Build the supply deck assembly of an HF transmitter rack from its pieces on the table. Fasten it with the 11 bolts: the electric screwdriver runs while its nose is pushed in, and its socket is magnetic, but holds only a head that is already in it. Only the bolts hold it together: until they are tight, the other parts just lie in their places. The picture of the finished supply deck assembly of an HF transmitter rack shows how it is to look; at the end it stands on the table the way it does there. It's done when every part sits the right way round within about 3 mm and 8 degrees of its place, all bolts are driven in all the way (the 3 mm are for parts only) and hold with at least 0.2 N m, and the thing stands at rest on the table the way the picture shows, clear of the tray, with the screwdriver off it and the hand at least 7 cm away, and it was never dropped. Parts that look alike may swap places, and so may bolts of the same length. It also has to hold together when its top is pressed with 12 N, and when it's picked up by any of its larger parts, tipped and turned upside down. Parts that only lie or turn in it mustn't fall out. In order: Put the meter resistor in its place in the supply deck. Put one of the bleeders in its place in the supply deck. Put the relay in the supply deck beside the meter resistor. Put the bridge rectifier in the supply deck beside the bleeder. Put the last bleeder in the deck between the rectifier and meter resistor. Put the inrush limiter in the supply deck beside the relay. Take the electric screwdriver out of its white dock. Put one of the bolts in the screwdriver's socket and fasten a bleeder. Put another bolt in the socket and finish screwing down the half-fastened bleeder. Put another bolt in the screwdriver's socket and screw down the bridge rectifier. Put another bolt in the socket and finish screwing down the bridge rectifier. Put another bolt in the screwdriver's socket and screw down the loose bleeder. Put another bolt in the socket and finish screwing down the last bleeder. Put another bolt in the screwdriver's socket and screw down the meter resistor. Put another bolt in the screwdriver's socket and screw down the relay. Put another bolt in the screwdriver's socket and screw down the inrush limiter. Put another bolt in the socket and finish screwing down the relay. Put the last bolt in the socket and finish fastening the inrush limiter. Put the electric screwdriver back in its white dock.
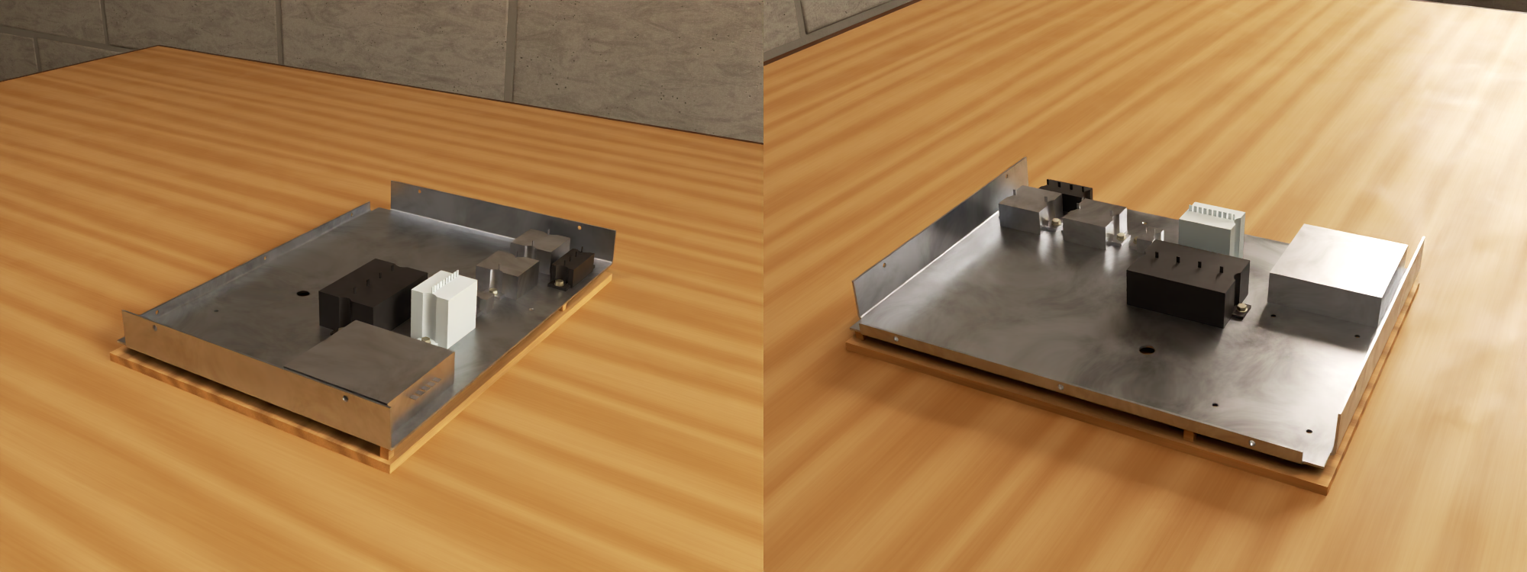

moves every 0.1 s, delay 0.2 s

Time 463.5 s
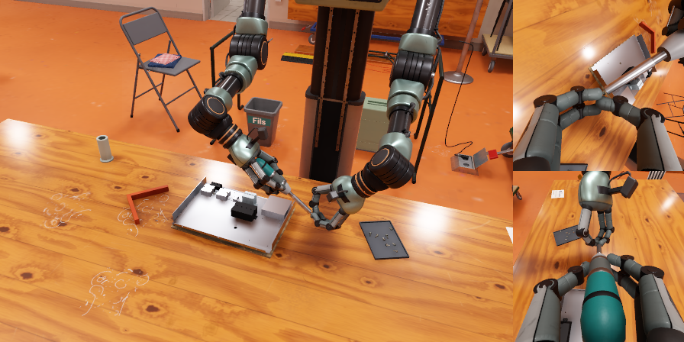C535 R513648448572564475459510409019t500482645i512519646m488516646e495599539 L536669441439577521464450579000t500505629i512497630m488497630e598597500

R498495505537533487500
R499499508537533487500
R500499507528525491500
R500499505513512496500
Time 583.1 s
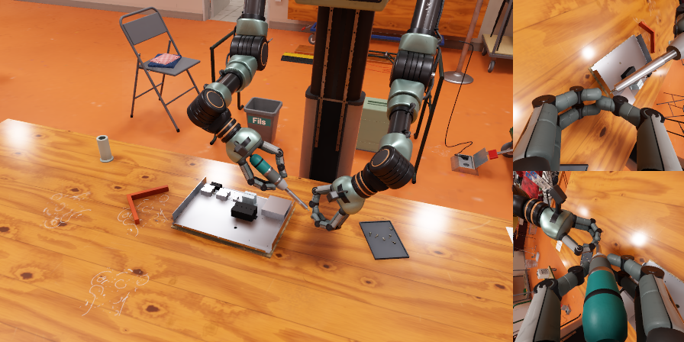C535 R512647451571566474430565472019t500482645i512520646m488516646e495600542 L536669441439577521464450579000t500505629i512496630m488496630e598597500

hold
hold
hold
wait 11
R498499505501501502500 L504501502502497498500t500501500i500499500m500501500
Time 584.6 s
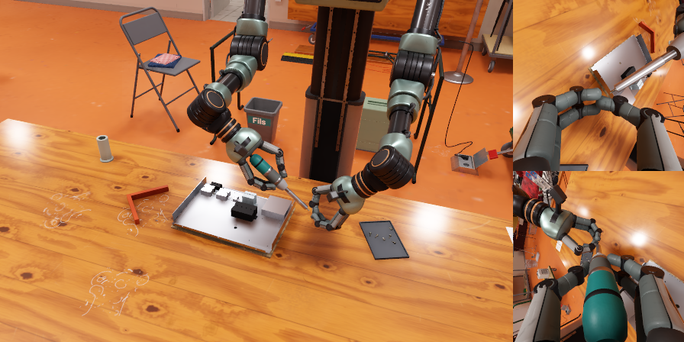C535 R512647451571566474430565472019t500482645i512520646m488516646e495600542 L536669441439577521464450579000t500505629i512496630m488496630e598597500

R492501512503502504500 L511504504505492495500t500503500i500497500m500497500
R486504522506504507500 L520509507508487491500t500506501i500494501m500494500
R480507530509506510500 L527513510510482487500t500506501i500494501m500493500
R477508535510507512500 L531515512511478485500
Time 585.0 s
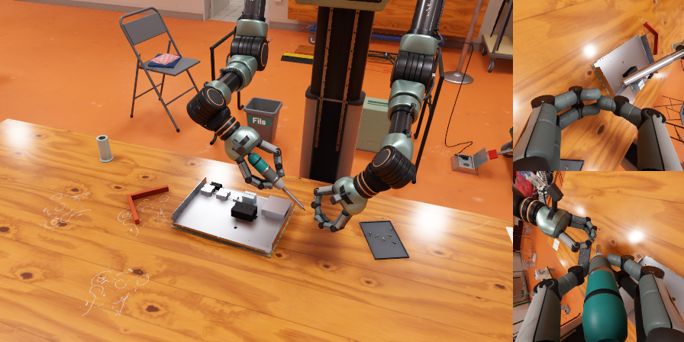C535 R509648455566571476425562477019t500482645i512520646m488516646e495602546 L541671442443579520453448571000t500508629i512493630m488494630e600599502

R474509538511508513500 L534517512512475484500t500502500
R474510538511508513500 L534518511512475484500
R474510538511509514500 L534518511511474484500
R473511538511510515500 L534518511509473484500
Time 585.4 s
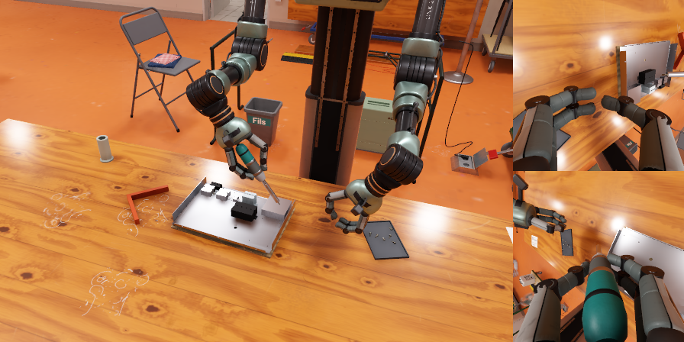C535 R498653471549585481413549495019t500482645i512520646m488516646e495606557 L555679447456588517421453540007t500512630i512489631m488489630e605603509

R474511538510510515500 L535519512508473484500
R475511539510510514500 L536519512507472484500
R474511540509510515500 L537519512506472484500
R474511539508510515500 L537519513504471485500
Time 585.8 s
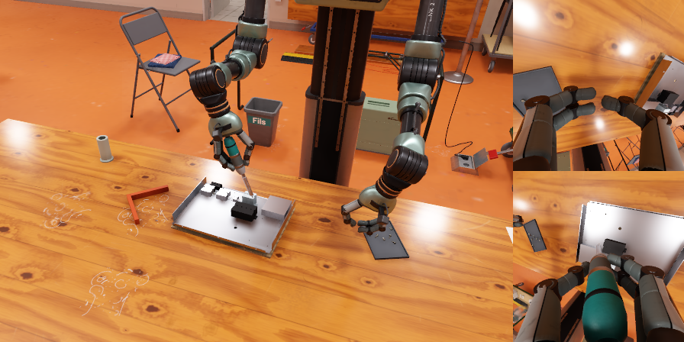C535 R486658487528595489406529515019t500482645i512520646m488516646e495608569 L570687451472595513404472499007t500512630i512489631m488489630e610605515

R475511538507511515500 L536519513503471485500
R476513536507511515500 L536520513502472485500
R480515530505509513500 L533518511501474487500
R486516520503505509500 L528515509500477489500
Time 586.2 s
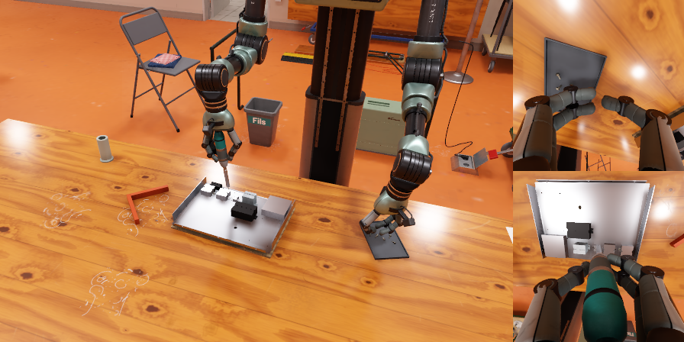C535 R474664503505600497405506532019t500482645i512520646m488516646e496608581 L586696456488599510409493458007t500512630i512489631m488489630e614607520

R494515509502502504500 L521511506499483492500
R499513503 L514507504499489494500
R501510500 L509505503500493496500
R501506500 L505502502500496498500
